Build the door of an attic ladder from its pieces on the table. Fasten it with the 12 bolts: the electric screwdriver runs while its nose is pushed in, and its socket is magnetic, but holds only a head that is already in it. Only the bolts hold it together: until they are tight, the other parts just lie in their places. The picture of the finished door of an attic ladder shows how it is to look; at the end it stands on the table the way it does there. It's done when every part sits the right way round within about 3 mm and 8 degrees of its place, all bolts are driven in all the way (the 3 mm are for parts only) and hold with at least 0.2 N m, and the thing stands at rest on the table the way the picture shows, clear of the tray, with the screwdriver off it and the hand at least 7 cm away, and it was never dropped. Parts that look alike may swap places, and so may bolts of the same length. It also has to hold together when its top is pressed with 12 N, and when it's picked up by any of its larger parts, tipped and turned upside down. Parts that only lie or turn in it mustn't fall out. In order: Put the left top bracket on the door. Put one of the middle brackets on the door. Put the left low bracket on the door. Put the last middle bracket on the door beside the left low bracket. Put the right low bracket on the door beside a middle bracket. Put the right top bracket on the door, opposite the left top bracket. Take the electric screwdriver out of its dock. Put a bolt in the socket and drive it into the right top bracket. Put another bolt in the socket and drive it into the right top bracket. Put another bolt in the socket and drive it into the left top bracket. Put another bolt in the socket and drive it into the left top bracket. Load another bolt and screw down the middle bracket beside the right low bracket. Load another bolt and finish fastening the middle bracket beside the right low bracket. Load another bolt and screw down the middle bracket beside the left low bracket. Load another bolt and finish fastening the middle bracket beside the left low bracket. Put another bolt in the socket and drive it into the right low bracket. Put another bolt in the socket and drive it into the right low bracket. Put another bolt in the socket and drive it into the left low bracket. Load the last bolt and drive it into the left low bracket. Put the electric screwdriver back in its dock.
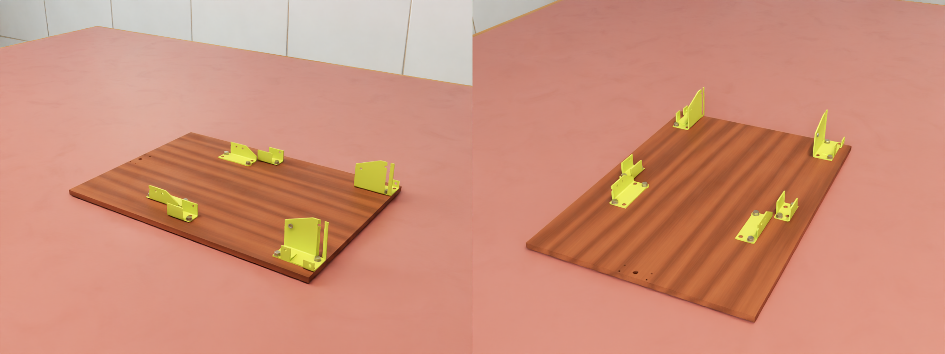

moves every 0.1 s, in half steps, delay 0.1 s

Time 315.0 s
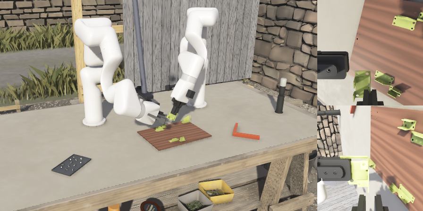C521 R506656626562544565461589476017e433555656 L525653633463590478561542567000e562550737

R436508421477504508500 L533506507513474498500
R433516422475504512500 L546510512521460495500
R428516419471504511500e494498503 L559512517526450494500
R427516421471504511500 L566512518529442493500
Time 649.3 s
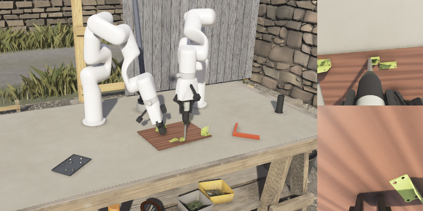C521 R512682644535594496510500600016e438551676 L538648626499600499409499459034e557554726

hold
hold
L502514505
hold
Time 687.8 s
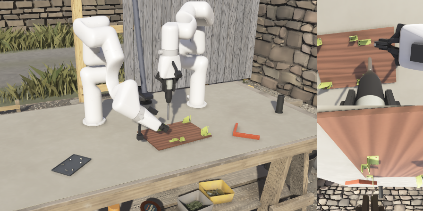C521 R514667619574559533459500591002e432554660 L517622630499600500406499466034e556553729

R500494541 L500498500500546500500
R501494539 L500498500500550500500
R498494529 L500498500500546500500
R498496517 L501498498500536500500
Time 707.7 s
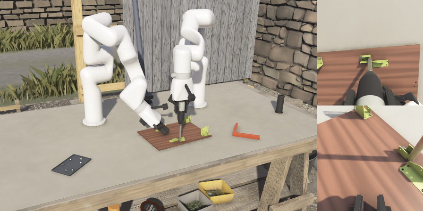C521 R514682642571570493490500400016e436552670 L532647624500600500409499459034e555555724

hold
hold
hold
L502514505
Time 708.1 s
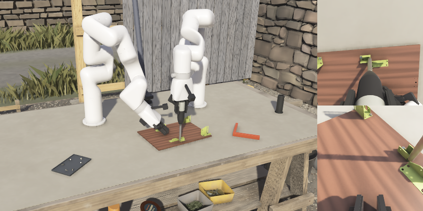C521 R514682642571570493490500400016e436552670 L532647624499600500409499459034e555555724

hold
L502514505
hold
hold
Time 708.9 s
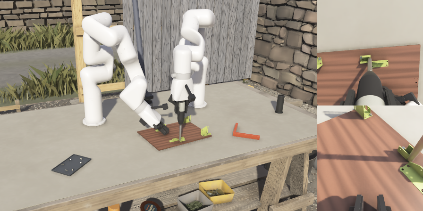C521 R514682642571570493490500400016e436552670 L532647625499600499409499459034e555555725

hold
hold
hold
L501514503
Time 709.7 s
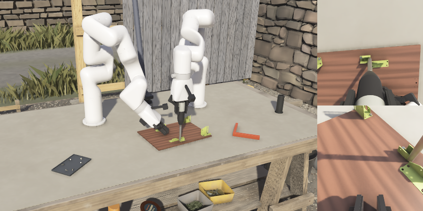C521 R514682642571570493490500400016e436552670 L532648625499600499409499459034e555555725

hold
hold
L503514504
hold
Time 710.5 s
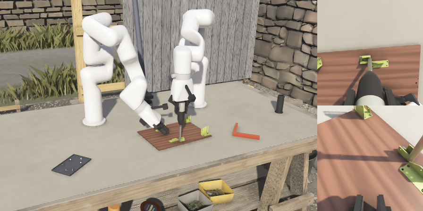C521 R514682642571570493490500400016e436552670 L532648625499600499409499459034e555555725

hold
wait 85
L503510504
L503506504
L501502503
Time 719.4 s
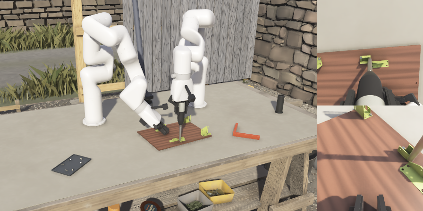C521 R514682642571570493490500400016e436552670 L532648624499600499409499459034e555555725

L501498503
L499494502
L500490500
L500486500
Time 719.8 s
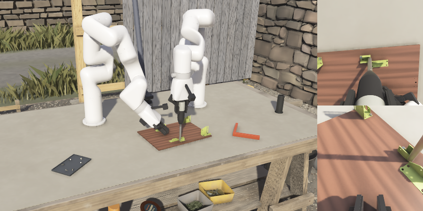C521 R514682642571570493490500400016e436552670 L532647625499600499409499459034e556554725

L500480500
L500472500
R497506501 L500466500
R497492501 L496448498
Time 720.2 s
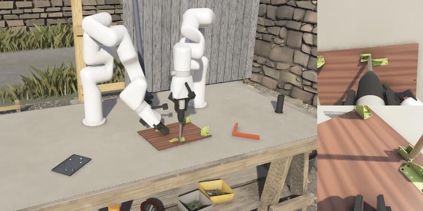C521 R514682642571570493490500400016e436552670 L532643625500600499409499459034e556554726

R496476500 L493432501
R494456490 L487420502
R486448476 L481414505
R474450456501502503500 L475414509
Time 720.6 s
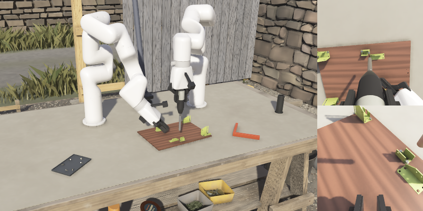C521 R513676641570571493490500401016e430549677 L530629625499600499409499459034e557553728

R462460440502502505500 L468424512
R450472425502504505500 L463448514
R447480418502502505500 L458478514
R443490414502504505500 L462510511
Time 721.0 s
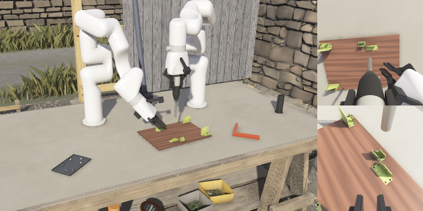C521 R505668628568573492488501401016e425548682 L523616628499600499409499459034e557553730

R443492414500502504500 L469526510
R436498417501502507500 L477530508
R435500419501504507500 L488524505
R434500420502504505500
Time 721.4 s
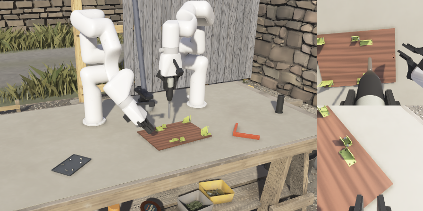C521 R492667610564576492487501401016e424548678 L518621629500600500409500459034e556553729

R431500423502504505500
R426498423500504504500
R428500431502502505500
R422500430501504507500
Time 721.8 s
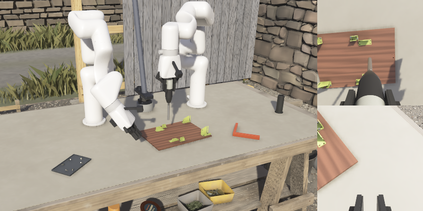C521 R478667595561579491484501401016e423549672 L517622630500600500409499459034e556553730

R421498431501502507500
R418500441502502505500
R413500443502504505500
R413502447502504505500
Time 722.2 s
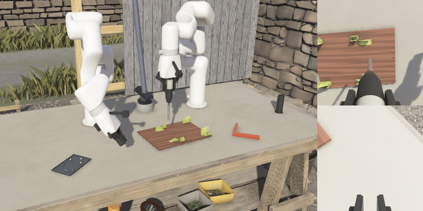C521 R461667581557581490482501402016e421550665 L518622630500600500409499459034e556553730

R411500446499504506500
R407500449499504506500
R411500455502502505500
R407504458502504505500
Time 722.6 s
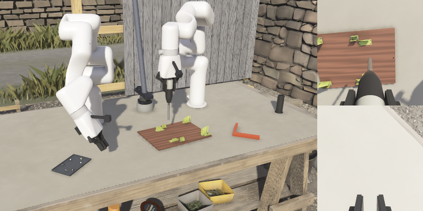C521 R442667570554584489479500402016e419552659 L518622630500600500409499459034e556553730

R406508459502504505500
R411516462502502505500
R413524463502502505500
R422532468500502504500
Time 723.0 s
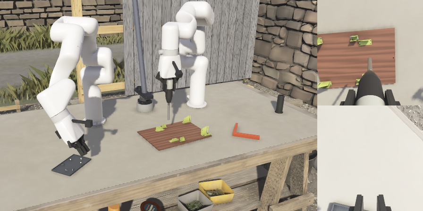C521 R423670562550586489477500403016e415556651 L518622630500600500409499459034e556553730

R437536477500502504500
R460536482
R477532487499502502500
R489528494
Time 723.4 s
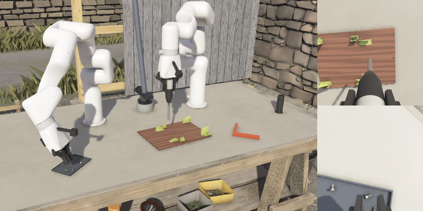C521 R412677557548587489477500403016e413561643 L518622630500600500409499459034e556553730

R499516497
R503508499
hold
hold
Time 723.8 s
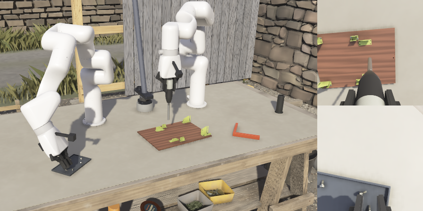C521 R411680557547587488476500403016e413562642 L518622630500600500409499459034e556553730

hold
hold
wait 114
R501504498501500503493
R503510499502500508500
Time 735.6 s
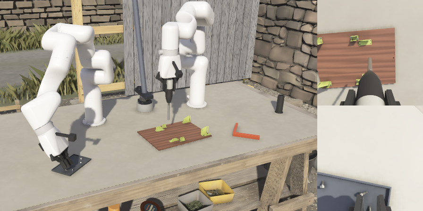C521 R411680557547588488476500403016e413562642 L518622630500600500409499459034e556553730

R505514498501500510500
R503512499
R503510499501500503500
R504508500
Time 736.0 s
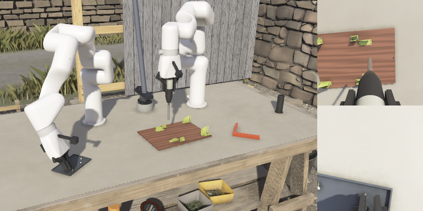C521 R412683557543590489476500403008e414562641 L518622630500600500409499459034e556553730

R505506498
hold
R501504498
R502504501
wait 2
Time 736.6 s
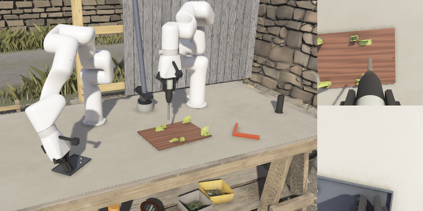C521 R412684556543590489476500403008e415563640 L518622630500600500409499459034e556553730

R502504501500500500495
hold
hold
R500504500500500500495
R500504500
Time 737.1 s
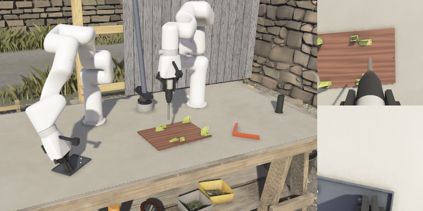C521 R413684557543590489476500403002e415563640 L518622630500600500409499459034e556553730

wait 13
R500502500
hold
R500500500
R500498500
R500494500
R500486500
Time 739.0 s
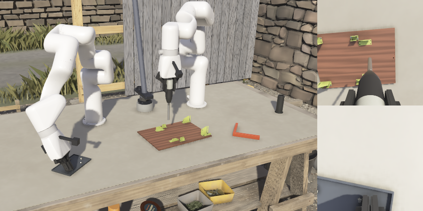C521 R413684557543590489476500403002e415563641 L518622630500600500409499459034e556553730

R504476502501502498500
R511464504505506498500
R528454507512514495500
R548446508517524494500
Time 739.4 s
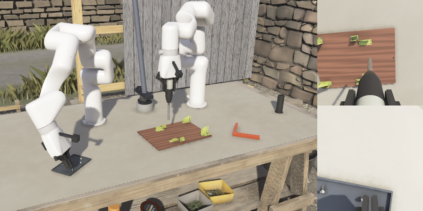C521 R414678557543590490473502404002e416560645 L518622630500600500409499459034e556553730

R566452516527536492500
R582464520534544489500
R594476524539550487500
R596486528543552489500
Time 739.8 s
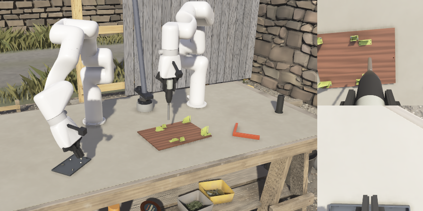C521 R429669561547588495449523417002e419556650 L518622630500600500409499459034e556553730

R599492532544552490500
R600500534546552491500
R596504537545552493500
R595502539547552494500
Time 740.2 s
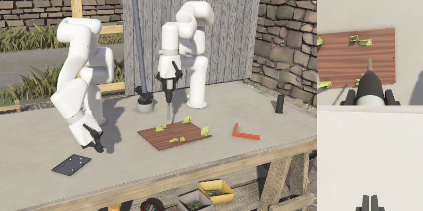C521 R449668567553585504426549454002e423556652 L518622630500600500409499459034e556553730

R592500544548552497500
R589500549549552498500
R589498554548550499500
R585496556550550500500
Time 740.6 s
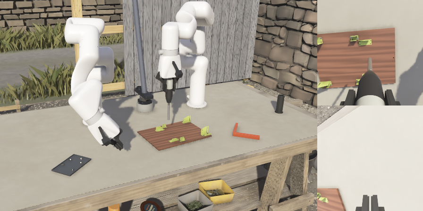C521 R468668577558580512419558502002e427555654 L518622630500600500409499459034e556553730

R584494560552548501500
R581492565554548502500
R577490568553546504500
R576486569552544506500
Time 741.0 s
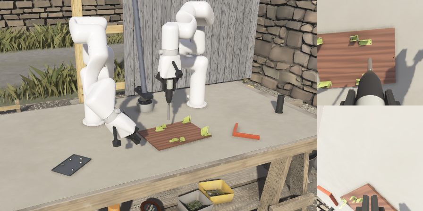C521 R486666590563575520427547550002e429554658 L518622630500600500409499459034e556553730

R575492571553544507500
R572500572551542507500
R567508569546536507500
R559510562538530505500
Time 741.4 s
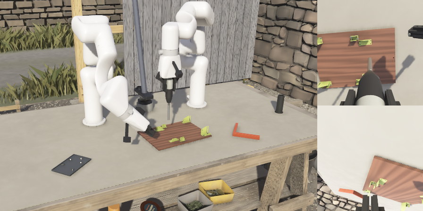C521 R501665604566570527446519582002e431553661 L518622630500600500409499459034e556553730

R552510554529522505500
R547506547519514503500
R535500531508506502500
R525498521
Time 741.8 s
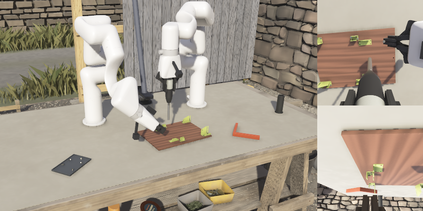C521 R512667615568566531458501591002e434553662 L518622630500600500409499459034e556553730

R511498509500502500500
hold
hold
R500500500
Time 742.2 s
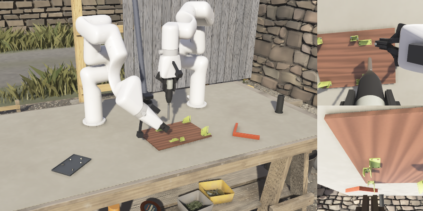C521 R514667617568566531459500591002e434553663 L518622630500600500409499459034e556553730

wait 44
R499498502 L500498500500502500500
R500498509 L500500500500508500500
R501496519 L498500499500518500500
R500496534 L500498500500532500500
R499494538500500500500 L500498500500542500500
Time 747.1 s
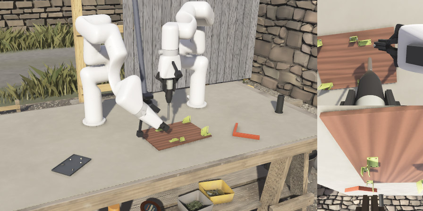C521 R514666620568566531459500591002e433552665 L517622629500600500405499467034e556553729

R498494537 L500496500500546500500
R499494531 L497498501500546500500
R498496520 L500498500500536500500
R499498511 L503498499500522500500
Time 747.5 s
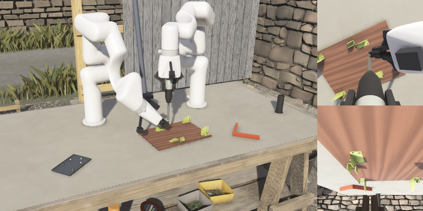C521 R514665627568566531459500591002e431551669 L517622630500600500400500499034e556553729

L500498500500512500500
L497498501
R500498500
hold
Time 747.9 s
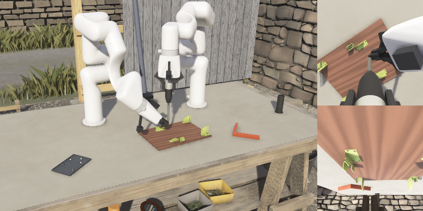C521 R514665628568566531459500591002e430550670 L517622629500600500400500507034e556553729

hold
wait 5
R499498497
R499496497
R499494497
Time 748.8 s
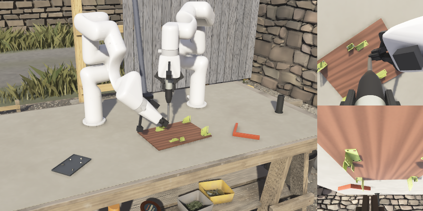C521 R513664627568566531459500591002e430550670 L518622629500600500400500506034e556553729

R500494500
hold
R500498500
hold
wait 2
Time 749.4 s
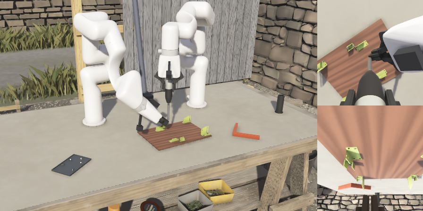C521 R513663627568566531459500591002e430550671 L518622629500600500400500506034e556553729

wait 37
R500500500500500500514
R500500500500500500510
hold
hold
hold
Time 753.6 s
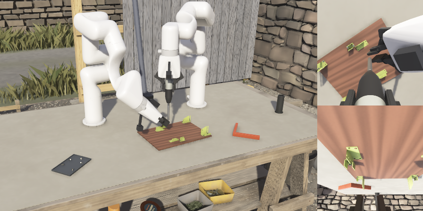C521 R514663627568566531459500591016e430550671 L518622630500600500400500507034e556553729

R496500500
R492498498
R488496493
R486496492
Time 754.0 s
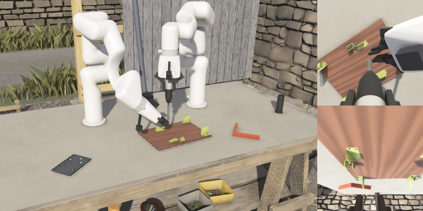C521 R512663627568566531459500591016e429550671 L518622629500600500400500506034e556553729

R487498495 L499498502
R492498498
R496498498498498499500 L498502512500496500500
R498498499496496498500 L495508525500490500500
